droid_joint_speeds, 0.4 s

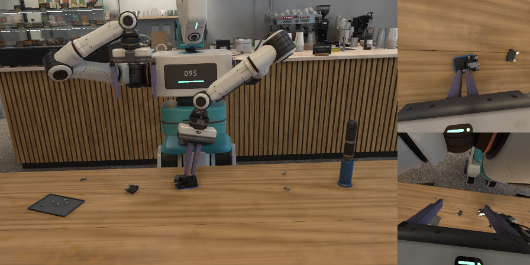R joints 106 49 -52 132 -45 116 -82, 231 -200 301, 0 0 -100, 0 100 0, 128. L joints 115 13 -124 119 -87 44 111, 351 -6 43, 8 -21 -97, 19 -96 22, 12. Torso joints 280. Base. Camera 1406 72 552, -94 -4 -33, -3 100 -4

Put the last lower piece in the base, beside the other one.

[0.00, 0.00, 0.00, 0.00, 0.00, 0.00, 0.00, 0.00, 0.00, -0.01, 0.00, 0.01, -0.01, 0.00, 0.02, 0.91, 0.000, 0.000, 0.000, 0.000]
